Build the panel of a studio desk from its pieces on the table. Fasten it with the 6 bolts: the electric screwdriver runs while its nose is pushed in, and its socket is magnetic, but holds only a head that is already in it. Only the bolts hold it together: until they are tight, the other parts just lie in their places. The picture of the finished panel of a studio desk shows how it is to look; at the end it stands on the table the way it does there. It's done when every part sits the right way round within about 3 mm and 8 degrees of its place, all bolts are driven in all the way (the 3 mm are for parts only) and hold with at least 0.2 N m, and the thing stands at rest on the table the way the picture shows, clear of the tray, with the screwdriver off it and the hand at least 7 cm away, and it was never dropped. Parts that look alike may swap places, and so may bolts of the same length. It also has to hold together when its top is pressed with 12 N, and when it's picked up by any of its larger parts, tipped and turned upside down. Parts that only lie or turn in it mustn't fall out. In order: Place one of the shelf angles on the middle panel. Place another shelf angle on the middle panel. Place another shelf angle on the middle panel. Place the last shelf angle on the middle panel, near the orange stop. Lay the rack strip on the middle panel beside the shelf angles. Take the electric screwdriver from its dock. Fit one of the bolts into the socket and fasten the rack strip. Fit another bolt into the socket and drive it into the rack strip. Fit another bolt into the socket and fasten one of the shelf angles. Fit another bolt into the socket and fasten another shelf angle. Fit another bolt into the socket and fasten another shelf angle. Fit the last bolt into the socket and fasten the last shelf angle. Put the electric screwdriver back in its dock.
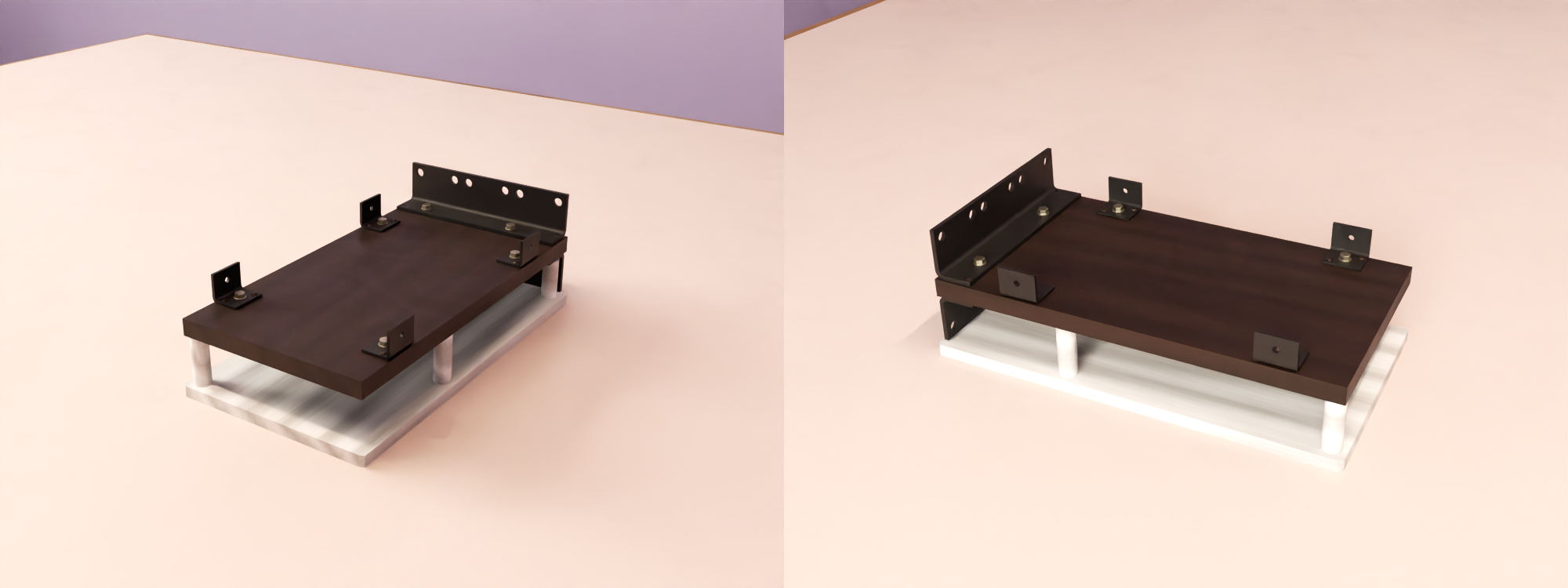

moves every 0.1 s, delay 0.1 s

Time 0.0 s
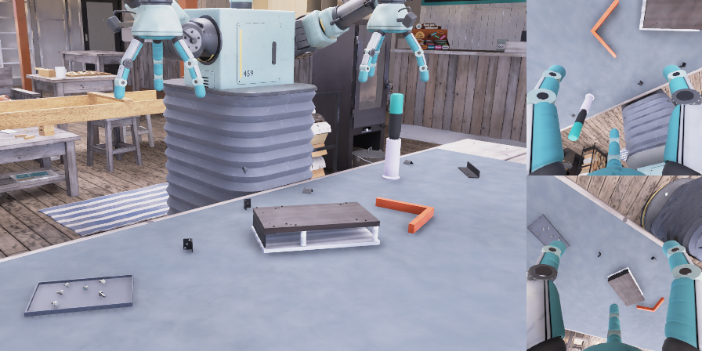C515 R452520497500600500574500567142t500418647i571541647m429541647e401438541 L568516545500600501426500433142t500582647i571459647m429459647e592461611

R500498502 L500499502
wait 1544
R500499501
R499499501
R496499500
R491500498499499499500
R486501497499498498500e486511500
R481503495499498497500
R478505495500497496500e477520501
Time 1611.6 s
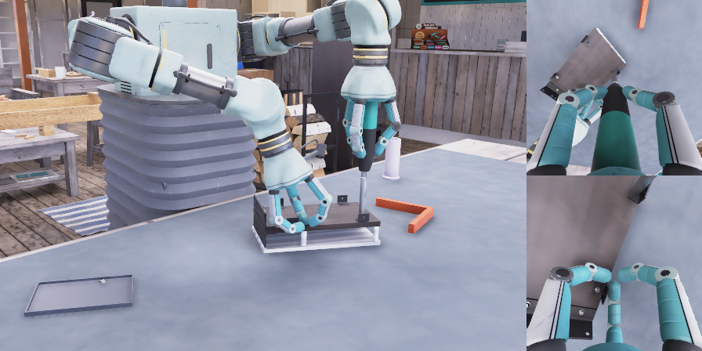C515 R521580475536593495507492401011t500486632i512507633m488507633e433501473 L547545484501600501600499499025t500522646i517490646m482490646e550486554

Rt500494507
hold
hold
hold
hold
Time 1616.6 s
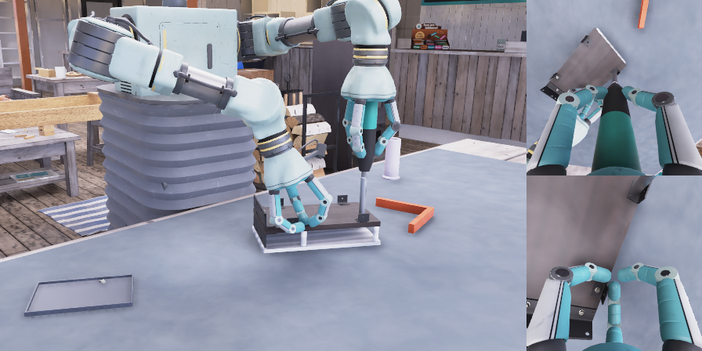C515 R521580475537593495507492401011t500486632i512507633m488507633e433501473 L547545484501600500600499499025t500521646i516491646m482490646e550486554

Li498501500
hold
hold
hold
hold
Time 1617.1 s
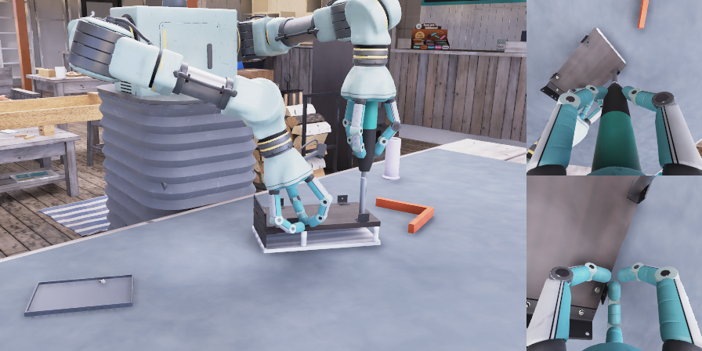C515 R521580475537593495507492401011t500486632i512507633m488507633e433501473 L547545484501600500600499499024t500521646i516491646m482490646e550486554

hold
hold
hold
hold
hold
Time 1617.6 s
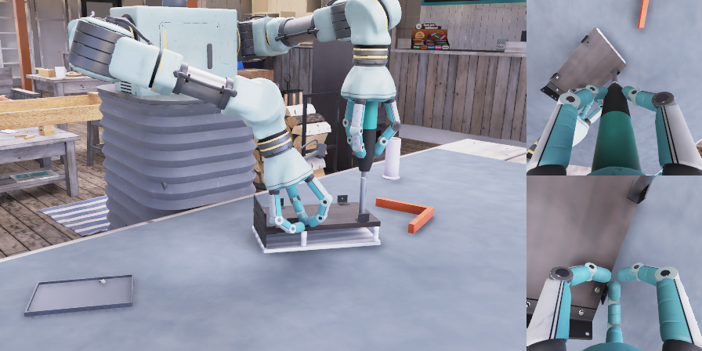C515 R521580475537593495507492401011t500486632i512507633m488507633e433501473 L547545484501600500600499499024t500521646i516491646m482490646e550486554

hold
hold
hold
hold
hold
hold
hold
hold
hold
Rt500495506 Lm504503499
hold
hold
hold
Rt500494506
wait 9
Rt500493506
hold
hold
hold
hold
hold
hold
hold
hold
Rt500494506
hold
hold
hold
hold
hold
hold
hold
Li499501499
hold
hold
hold
Lm504503498
hold
hold
Lm503503498
hold
hold
hold
Li499500500m504503498
hold
hold
hold
hold
hold
hold
hold
hold
Rt500495506
Lm503502499
hold
hold
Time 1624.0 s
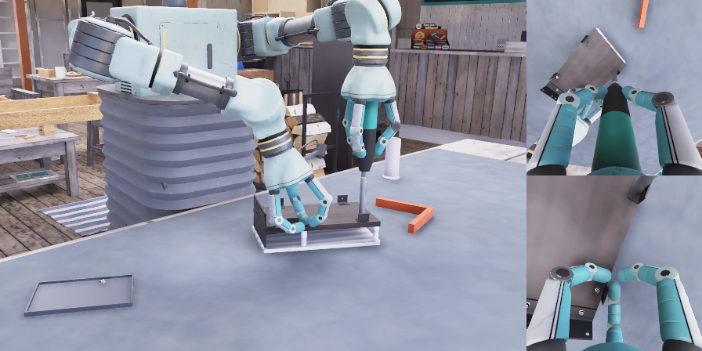C515 R521580475537593495507492401011t500486632i512507633m488507633e433501473 L547545484501600500600499499024t500521646i516490646m482490646e550486555

Rt500494506 Lm504503498
hold
hold
hold
hold
hold
Li498501500
hold
hold
hold
hold
Rt500493506 Lm503502499
hold
hold
Lm504503498
hold
hold
Lm504502499
Li498501499
hold
hold
Rt500494506
hold
Li499501499
hold
hold
hold
hold
Lm504503498
hold
hold
Lm503502498
hold
hold
Lm504503499
hold
hold
hold
Lm503503498
hold
Rt500495507
hold
hold
Rt500494506
hold
hold
Rt500493506
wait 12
Lm504502499
hold
hold
hold
Lm504503498
hold
hold
Lm503502499
hold
Rt500493505
Lm504503498
Li498500500
hold
R498509500t500494506 Lm503502499
Li498501499
hold
Lm504503498
hold
hold
Rt500495507 Lm503502499
hold
hold
Lm504503498
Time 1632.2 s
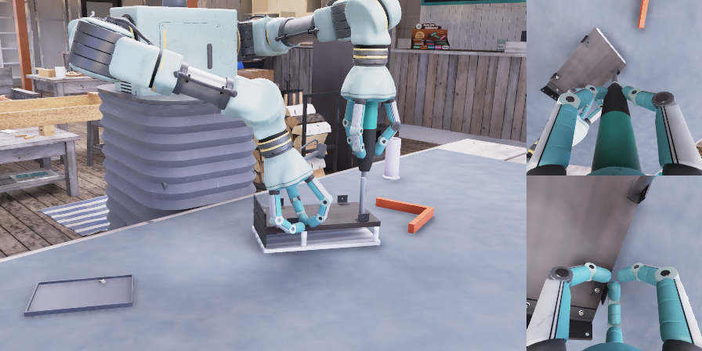C515 R521580475537593495507492401011t500486632i512507633m488507633e433501473 L547545484501600500600499499024t500521646i516490646m482490646e550486555

Li499501500
Rt500494506
hold
Lm503502498
hold
Lm504503498
hold
hold
Li498501499
hold
hold
hold
hold
hold
hold
Rt500493506
hold
hold
hold
Rt500494506
hold
hold
Lm503503499
hold
hold
hold
hold
hold
hold
hold
hold
hold
hold
Rt500495506
hold
hold
hold
hold
hold
hold
Lm504502498
Rt500494506
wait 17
Lm503503499
hold
Rt500493507
hold
hold
hold
hold
hold
hold
hold
hold
hold
hold
hold
Lm504502499
hold
hold
hold
hold
hold
hold
hold
hold
hold
Rt500494506
hold
hold
hold
hold
hold
hold
hold
hold
hold
hold
hold
Rt500493506
Lm503503498
hold
hold
Rt500494506
Lt500492497i490506495m510507495
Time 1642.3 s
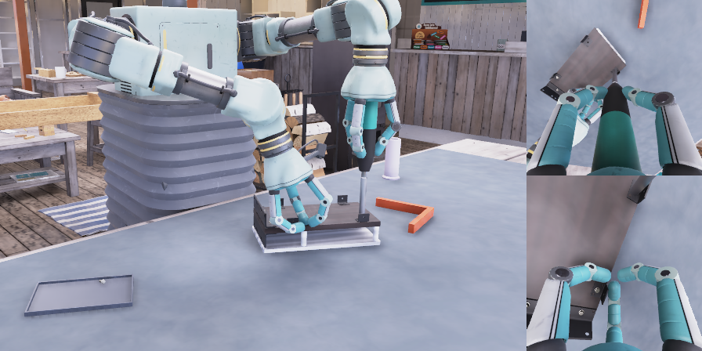C515 R521580475537593495507492401011t500486632i512507633m488507633e433501473 L547545484501600500600499499023t500520646i516491646m482490646e550486554

Lt500483492i480512488m521513488
L500501502t500475486i471517478m530518478
hold
L500499501i472516479
L500496501
L500489501
L500478501
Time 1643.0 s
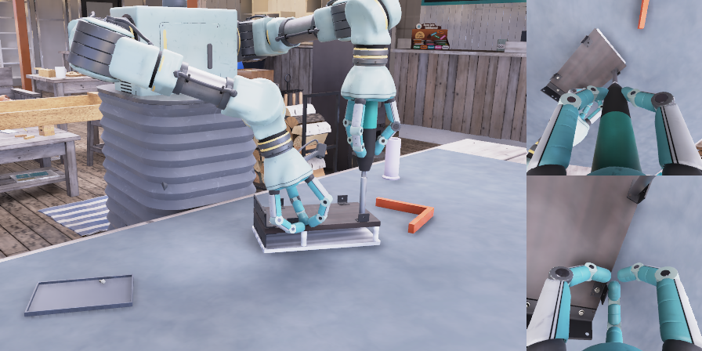C515 R521580475537593495507492401011t500486632i512507633m488507633e433501473 L547545485501600501600499499021t500519645i515491645m483491646e550486555

L500471501
L500473501
R498506500t500491506i502501500m497502500 L499482501
R498501500 L499490500
R497491500t500491506i502501500
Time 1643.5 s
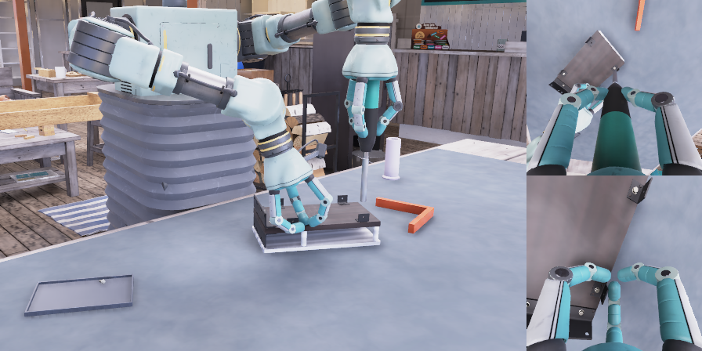C515 R521580474536593495507491401013t500485632i513507633m487507633e433501473 L547535485501600501600499499021t500519645i515491645m483491646e549480555

R496479501t500492506
R492467502500501500500
R485458500501503501500t500502498
R473462495504509503500t500506495m501499500
R460475488508517506500t500506495
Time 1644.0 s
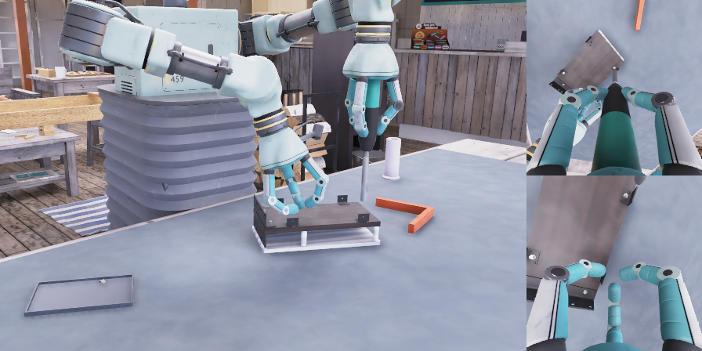C515 R517568474535593494505492400020t500479637i514508633m485509633e430494472 L547535484501600501600499499021t500519645i515491645m483491646e549479555

R449489482511523509500t500505497i499500500
R444497479513527510500
R444500478512528511500t500501499i498499499m502499499 Lm530518478
R445503478511529512500t500503498i495497497m505497497
R446504478510529512500t500504498i493496496m507496496
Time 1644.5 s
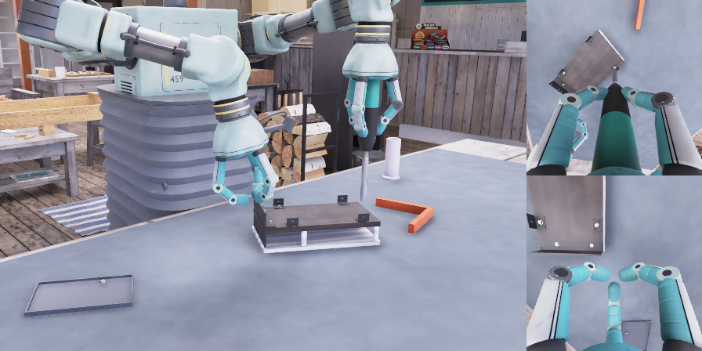C515 R494565465521598500468507406014t500485632i513508632m487507632e415489470 L547535484501600501600499499021t500519645i515491645m483491646e549479555

R445504478509530513500t500504498i494496496m506497496
R445503477507530513500t500499501i503501502m498502502 Lt499477487
R444503477506529514500t500498502 Lt499477487
R444502477505529514500i504502503m496502503 Lt499477487
R444502478505529514500t500500501 Lt499476487
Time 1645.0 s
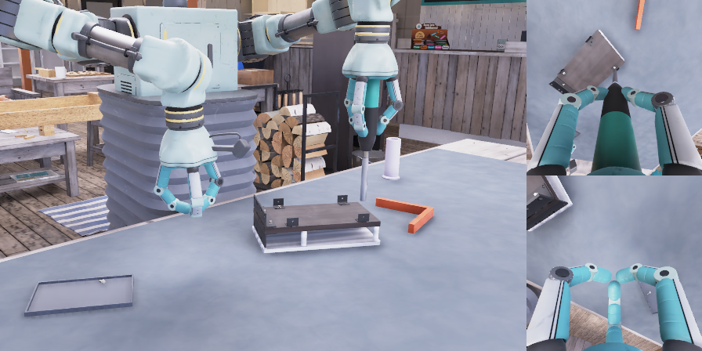C515 R469567455503600507428507431010t500486632i511506632m489507632e402488469 L547535484501600501600499499021t500519645i515491645m483491646e549479555

R446503479503528514500 Lt499476487
R448506481502526513500 Lt499477487
R455510484501521512500 Lt499477487
R464513487500516509500 Lt499477487
R474516492500510506500 Lt499477487
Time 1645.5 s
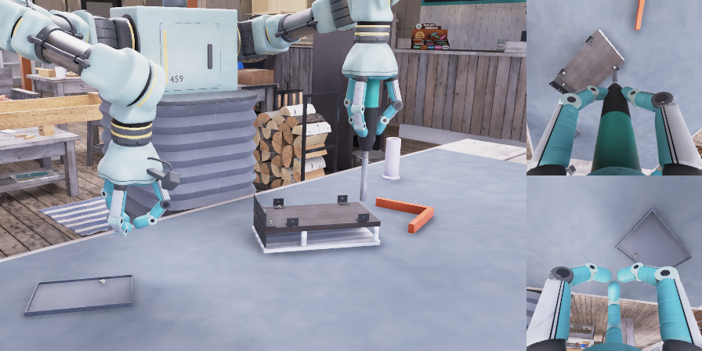C515 R445570446488598514407494465011t500487632i512506632m488506632e394488469 L547535484501600501600499499021t500519645i515491645m483491646e549479555

R480519494 Lt499477487
R484522496500502502500 Lt499477487
R487524497 Lt499477487
R490523498 Lt499477487
R491520498 Lt499477487
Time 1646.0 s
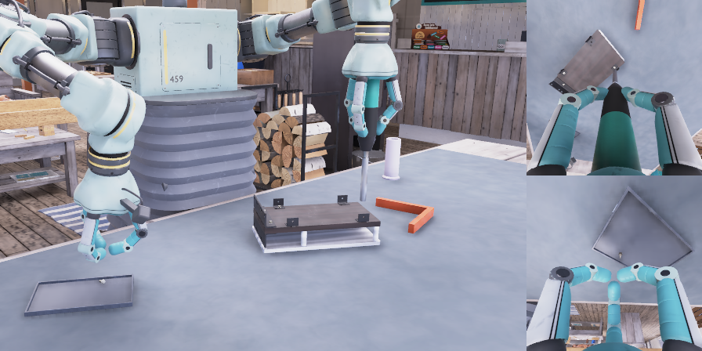C515 R437580442484598515405489472011t500487632i512506632m488506632e392494469 L547535484501600501600499499021t500519645i515491645m483491646e549479555

R494513500 Lt499477487
R496506501 Lt499477487
Lt499477487
Lt499477487
Lt499477487
Lt499477487
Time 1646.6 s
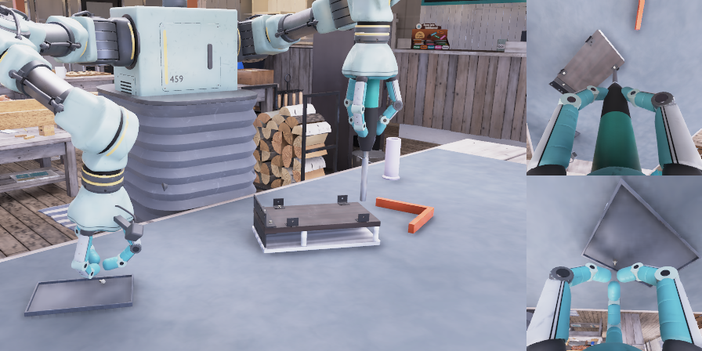C515 R435585442484598515405489471011t500487632i512506632m488506632e391497469 L547535484501600501600499499021t500519645i515491645m483491646e549479555

Lt499477487
Lt499477487
Lt499477487
Lt499477487
Lt499477487
Lt499477487
Lt499477487
Lt499477487
Lt499477487
Lt499477487m530517477
Lt499477487
Lt499477487
Lt499477487
Lt499477487
Lt499477487
Lt499477487
Lt499477487
Lt499477487
Lt499477487
Lt499477487i473517480
Lt499477487m531518477
Lt499477487
Lt499477487
Lt499477487i473516480
Lt499477487
Lt499477487
Lt499477487
Lt499477487
Lt499477487
Lt499477487
Lt499477487
Lt499477487
Lt499477487
Lt499477487
Lt499477487
Lt499477487
Lt499477487
Lt499477487
Lt499477487m531518476
Lt499477487
Lt499477487
Lt499477487m531517477
Lt499477487
Lt499477487
Lt499477487m531518476
Lt499477487
Lt499477487
Lt499477487m531518477
Lt499477487
Lt499477487
Lt499477487m531518476
Lt499477487
Lt499477487
Lt499477487
Lt499477487
Lt499477487
Lt499477487
Lt499477487i473516481
Lt499477487
Lt499477487
Lt499477487m530518477
Lt499477487
Lt499477487m531518476
Lt499477487
Lt499477487
Lt499477487m530518477
Lt499477487
Lt499477487m531518476
Lt499477487
Lt499477487
Lt499477487
Lt499477487i474515481
Lt499477487
Lt499477487
Lt499477487
Lt499477487
Lt499477487
Lt499477487
Lt499477487
Lt499477487
Lt499477487
Lt498477487
Lt498477487
Lt498477487
Lt498477487
Lt498477487
Lt498477487
Lt498477487
Lt498477487
Lt498477487
R500501501 Lt498477487
R500504500 Lt498477487
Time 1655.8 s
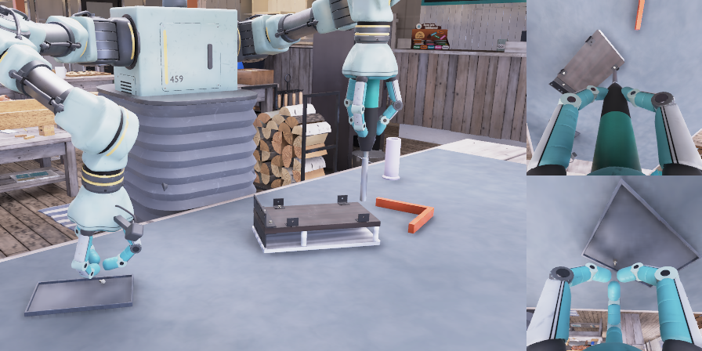C515 R435585442484598515405489471011t500487632i512506632m488506632e391497469 L547535484501600501600499499021t500519645i515491646m483491646e549479555

R500508499499499499500 Lt498477487
R500509499499498499500 Lt498477487
R500509500 Lt498477487
R500507501 Lt498477487
R500504502 Lt498477487
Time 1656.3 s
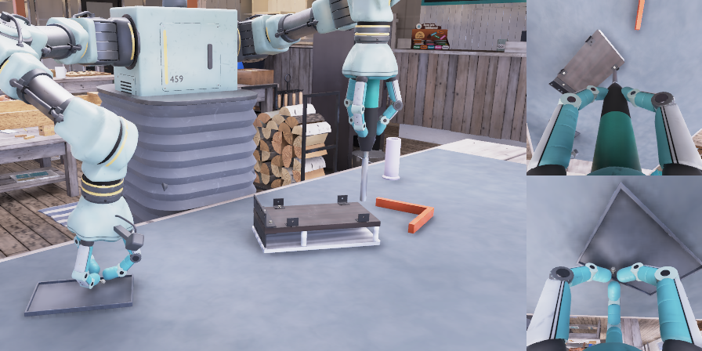C515 R435590441485598514405490470011t500487632i512506632m488506632e391499469 L547535484501600501600499499021t500519645i515491646m483491646e549479555

R500501501 Lt498477488i474515482
Lt498477488
Rt500505500i496498500m504498500 Lt498477487
Lt498477487
Lt498477487
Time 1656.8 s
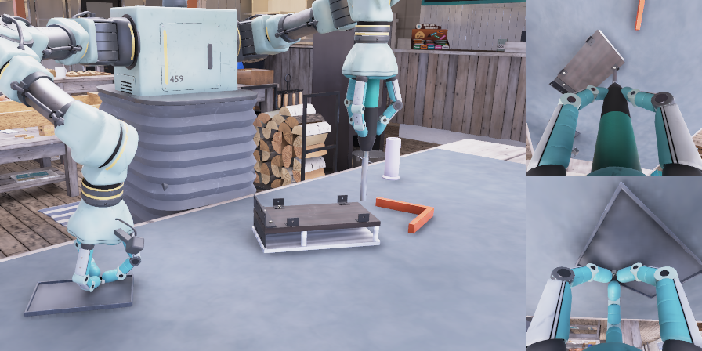C515 R435590441485598514405490470007t500489632i510506632m490506632e392500469 L547535484501600501600499499021t500519645i515491646m483491646e549479555

R500499502t500499500i500500501m504498501 Lt498477487
Lt498477487
Rm503498501 Lt498477487
Rt500502499i498499499m500500499 Lt498477487
Rt500504498i495497497m502498497 Lt498477487
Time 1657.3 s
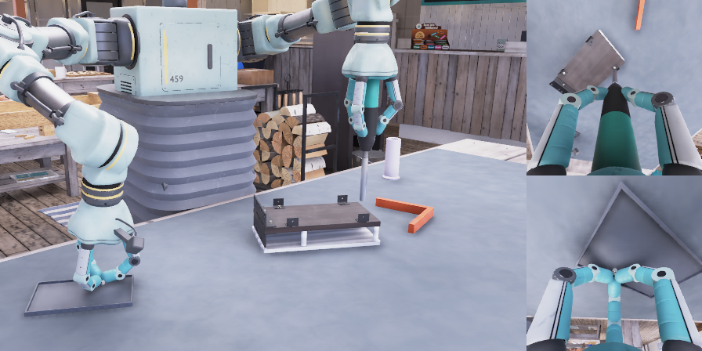C515 R435590441485598514405490470002t500489632i509505633m495503632e392500469 L547535484501600501600499499021t500519645i515491646m483491646e549479555

Rt500506497i493496495m505497495 Lt498477487
Ri493496495 Lt498477487
Rt500503499i497498498m503498499 Lt498477487
Lt498477487
Ri496498498 Lt498477487
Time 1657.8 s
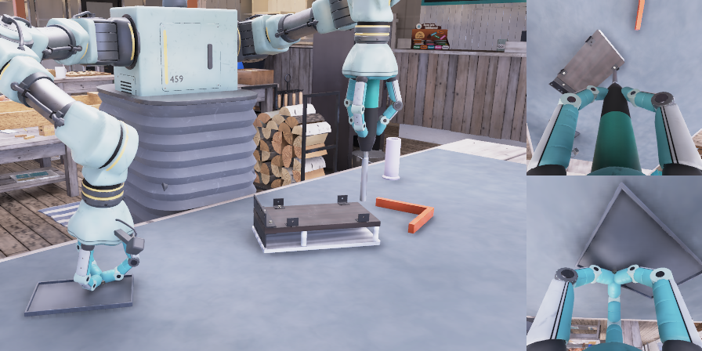C515 R435591441485598514405490470000t500492632i507504632m494503631e392500469 L547535484501600501600499499021t500519645i515491646m483491646e549479555

Rm503498498 Lt498477487
Lt498477487
Lt498477487
Lt498477487
Lt498477487
Lt498477487
Lt498477487
Lt498477487
Lt498477487
Lt498477487
Lt498477487
Lt498477488
Lt498477488
Lt498477488
R500495502 L498497502t498477488
R500488502 L494496502t498477487
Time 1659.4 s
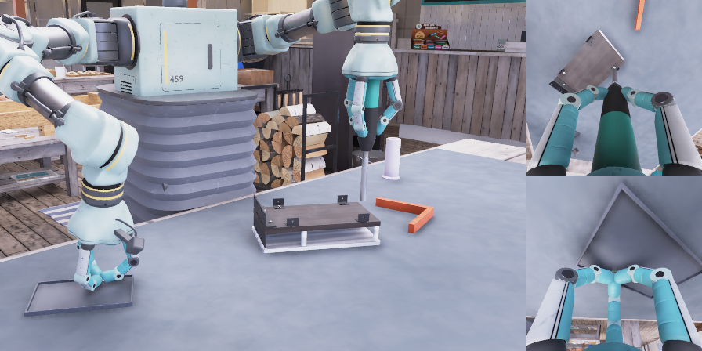C515 R435591441485598514405490470000t500492632i507504632m494503632e392500469 L547535484501600501600499499021t500519646i515491646m483491646e549479555

R503477504m504498498 L487494501499500502500t498477487
R508467507 L480491499499500503500t498477487
R515458512t500503498 L473488498499500504500t498477488
R523454517501499499500i496497497 L467486497500500505500t498477488
R529456522503494492500 L464485496500500506500t498477488
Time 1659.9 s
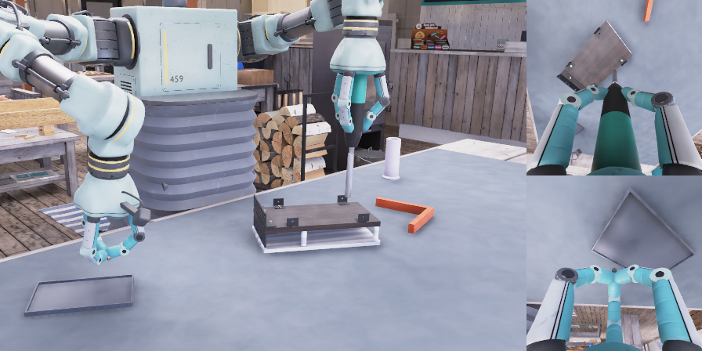C515 R438579443485598514405490470000t500492632i507504632m494503632e391494469 L539533483497600500600503499021t500519646i515491646m483491646e547478554

R532463526505488484500 L462485495500500507500t498477488
R531473527507483476500 L461484496499500507500t498477488
R529482526507481472500e478507503 L460484496499500507500t498477487
R526490524506480469500 L460484497499500507500t498477487
R524494522504480468500 L461483497499500507500t498477488i475514483
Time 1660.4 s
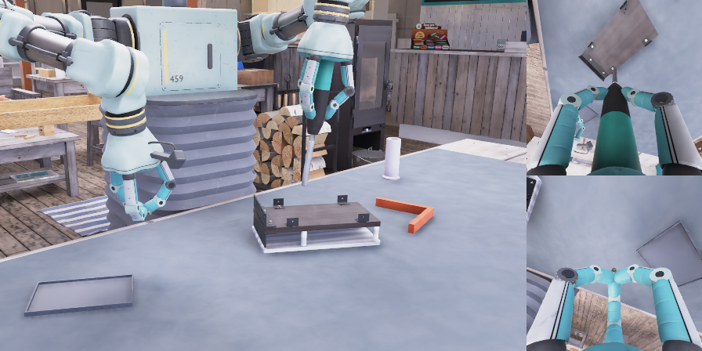C515 R453566454511597521415520451000t500492632i507504632m495503632e385490471 L522526480487599500599513499021t500519646i515491646m483491646e542476550

R523498521503480468500 L462484496500500507500t498477488
R523500520501481467500 L462483495500500506500t498477488
R523501520499482466500 L462483494499500506500t498477488
R522501520497483466500 L461483495499500506500t498477488
R522500520495484466500 L464487497499500506500t498477488
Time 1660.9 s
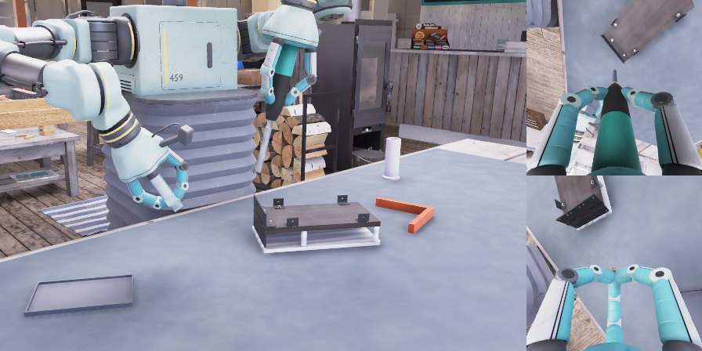C515 R464565463548581533454555431000t500492632i507504632m495503632e374500473 L504520477477597499597523499021t500519646i515491646m483490646e534474546

R523500521494485465500 L468493498500500505500t498477488
R523501521493487465500 L476502499500500504500t498477488
R523501520492489466500 L484510499t498477488
R519501517493492471500 L490513501t498477488
R514500513494494478500 L494511502499500501500t498477488
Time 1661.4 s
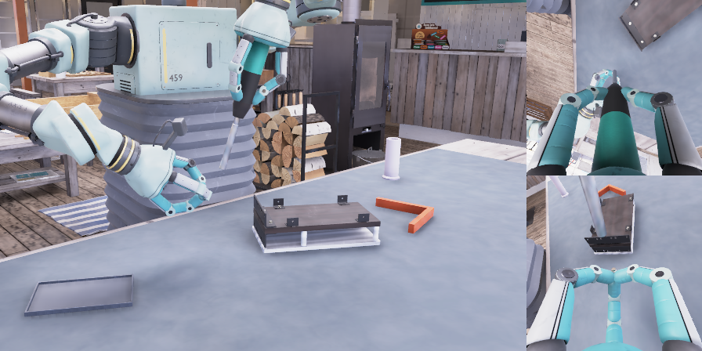C515 R475565472576552539501559419000t500492632i507504632m495503632e368515477 L492520475472596499596528498021t500519646i515491646m483490646e528476543

R508500509496497486500 L497505502t498477487
L499501502t498477487
Lt498477487
Lt498477487
Lt498477487
Lt498477487
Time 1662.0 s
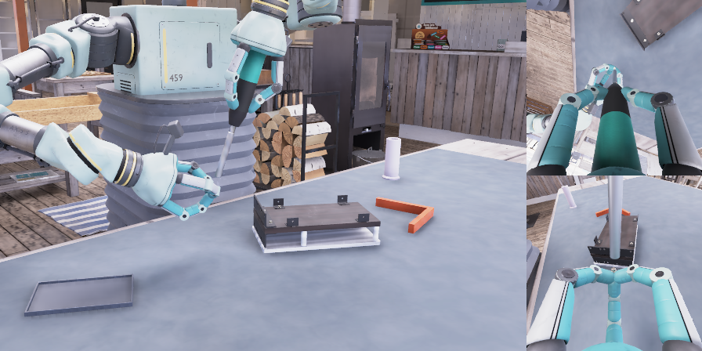C515 R478565474582540540514554417000t500492632i507504632m495503632e368523479 L490523475471596499596529498021t500519646i515491646m483490646e529478542

R501498502 Lt498477487
Lt498477487
Lt498477487
Lt498477487
Lt498477487
Lt498477487
Lt498477487
Lt498477487m531519475
Lt498477487
Lt498477487
Lt498477487
Lt498477487
Lt498477487
Lt498477487
Lt498477487
Lt498477487
Lt498477487
Lt498477487
Lt498477487
Lt498477487
Lt498477487
Lt498477487
Lt498477487
Lt498477487
Lt498477487
Lt498477487i476514484
Lt498477487
Lt498477487
Lt498477487
Lt498477487
Lt498477487
Lt498477487
Lt498477487
Lt498477487
Lt498477487
Lt498477487i476513484
Lt498477487
Lt498477487
Lt498477487
Lt498477487
Lt498477487
Lt498477487
Lt498477487
Lt498477487
Lt498477487
Lt498477487
Lt498477487
Lt498477487
Lt498477487
Lt498477487
Lt498477487
Lt498477487
Lt498477487
Lt498477487
Lt498477487
Lt498477487
Lt498477487
Lt498477487
Lt498477488
Lt498477488
Lt498477487i476513485
Lt498477487
Lt498477487
Lt498477488
Lt498477488
Lt498477488
Lt498477487
Lt498477487
Lt498477487
Lt498477488
Lt498477488
Lt498477487
Lt498477487
Lt498477487
Lt498477487i477513485
Lt498477487
Lt498477487
Lt498477487
Lt498477487
Lt498477487
Lt498477487
Lt498477487
Lt498477487
Lt498477487
Lt498477487
Lt498477487
Lt498477487
Lt498477487
Lt498477487
Lt498477487
Lt498477487
Lt498477487
Lt498477487
Lt498477487
Lt498477487
Lt498477487
Lt498477487
Lt498477487
Lt498477487
Lt498477487
Lt498477487
Lt498477487
Lt498477487
Lt498477487
L499500503t498477487
L498504504t498477487
L498508504t498477487
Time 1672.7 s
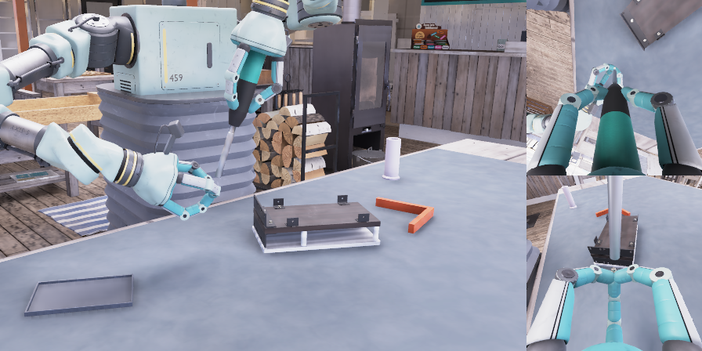C515 R479565474582540540514555417000t500492632i507504632m495503632e368523479 L490523475471596499596529498021t500519646i515491646m483490646e529478542

L497511504t498477487
L498509504t498477487i477512485
Lt498477487
Lt498477487
Lt498478487
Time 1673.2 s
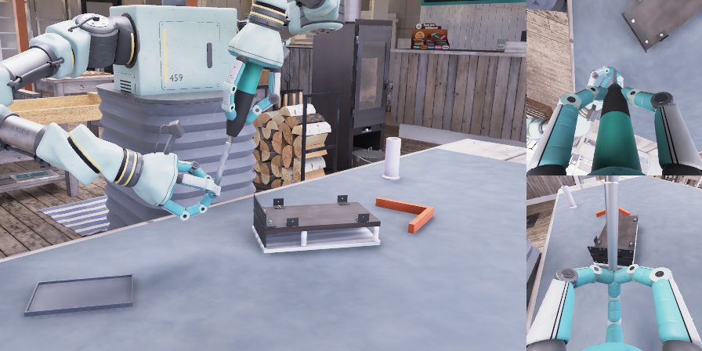C515 R479565474582540540514555417000t500492632i507504632m495503632e368523479 L489528476471596499596529498021t500519646i515491646m483490646e531481542

Lt498478487
Lt498478487
R500498501 Lt498478488
Lt498478488
Lt498478488
Lt498478487
Lt498478487
Lt498478488
Lt498478488
Lt498478488
Lt498478487m531520474
Lt498478487
Lt498478488
Lt498478488
Lt498478488
Lt498478488
Lt498478488
Lt498478488
Lt498478487
Lt498478487
Lt498478488
Lt498478488
Lt498478488
Lt498478488
Lt498478487
Lt498478487
Lt498478488
Lt498478488
Lt498478488
Lt498478488
Lt498478488
Lt498478488
Lt498478488
Lt498478488
Lt498478488
Lt498478488
Lt498478488
Lt498478488
Lt498478488
Lt498478488
Lt498478488
Lt498478488
Lt498478488
Lt498478488
Lt498478488
Lt498478488
Lt498478488
Lt498478488
Lt498478488
Lt498478488
Lt498478488
L501497501t498478488
Lt498478488
Lt498478488
L500498503t498478488
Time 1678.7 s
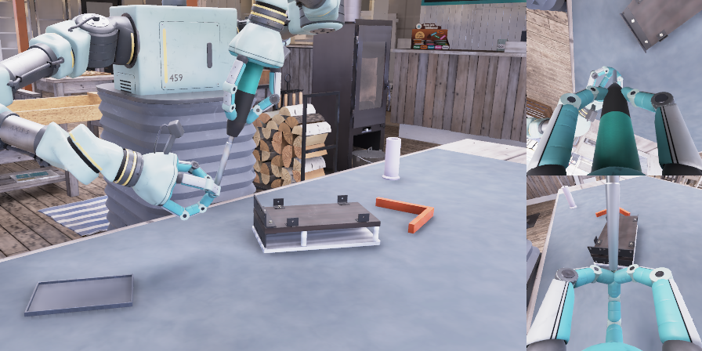C515 R479565474582540540514555417000t500492632i507504632m495503632e368523479 L490527475471596499596529498021t500519645i515491646m483490646e530481542

Lt498478488
Lt498478488
L500498502t498478488
Lt498478488
Lt498478488
Lt498478488
Lt498478488
Lt498478488
Lt498478488
Lt498478488
Lt498478488
Lt498478488
Lt498478488
Lt498478488
Lt498478488
Lt498478488
Lt498478488
Lt498478488
Lt498478488
Lt498478488
Lt498478488
Lt498478488
Lt498478488
Lt498478488
Lt498478488
Lt498478488
Lt498478488
Lt498478488
Lt498478488
Lt498478488
Lt498478488
Lt498478488
Lt498478488
Lt498478488
Lt498478488
Lt498478488
Lt498478488
Lt498478488
Lt498478488
Lt498478488
Lt498478488
Lt498478488
Lt498478488
Lt498478488
Lt498478488
Lt498478488
Lt498478488
Lt498478488
Lt498478488
L500499502t498478488m531520473
L499500502t498478488
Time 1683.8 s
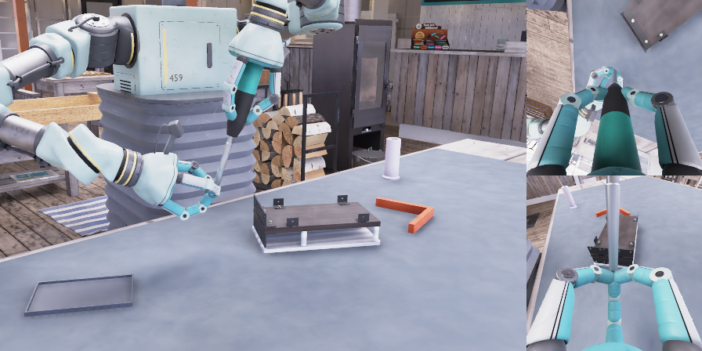C515 R479565474582540540514555417000t500492632i507504632m495503632e368523479 L489528475471596499596529498021t500519645i515491646m483490646e530481542

L499501503500501499500t498478488
L499501503499503499500t498478488
L500500503497508499500t498478488
R500498502 L500499503495514500500t498478488
L500498503494519500500t498478488
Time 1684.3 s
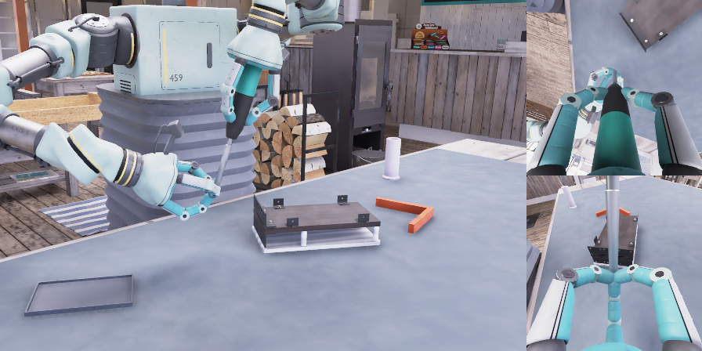C515 R478565474582540540514555417000t500492632i507504632m495503632e368523479 L489529475471596498596528494021t500519645i515491646m483490646e530482542

L500498502494522500500t498478488
L501498502494522499500t498478488
L501498502494522499500t498478488e495504498
L501498502493521499500t498478488
Ri495498497 L501498503493522500500t498478488
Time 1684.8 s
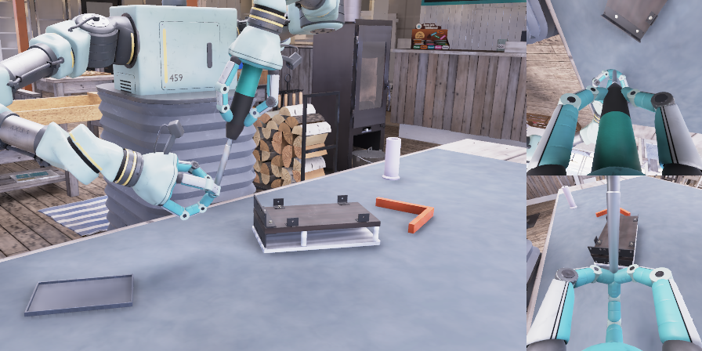C515 R479565474582540540514555417000t500492632i507504632m495503632e368523479 L489529475471596499589526462021t500519645i515491646m483490646e530482542

L501498503493522499500t498478488
L501497503494522499500t498478488
L501498502494521499500t498478488
L501498502494521499500t498478488
L500498502494521499500t498478488
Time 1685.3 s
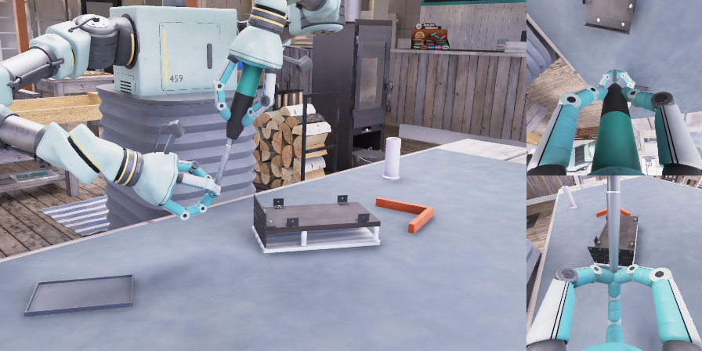C515 R479565474582540540514554417000t500492632i507504633m495503632e368523479 L490529475471596498571520432021t500519645i515491646m483490646e531482542

L501498502494522499500t498478488
L500498502493522499500t498478488
L500498503493522499500t498478488
L500498503493521499500t498478488i477513485
L500499503494521499500t498478488
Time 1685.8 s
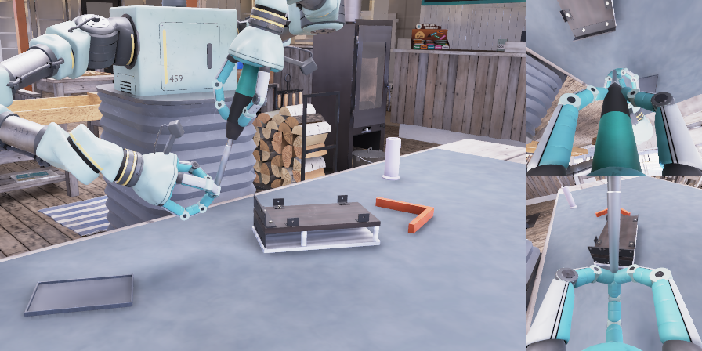C515 R479565474582540540514554417000t500492632i507504633m495503632e368523479 L490529475471596498544511411021t500519645i515491646m483490646e531481543

L500499502494521499500t498478488
L500499502494522499500t498478488
L500499502494520499500t498478488
L500499502495517499500t498478488
L500499503497511499500t498478488
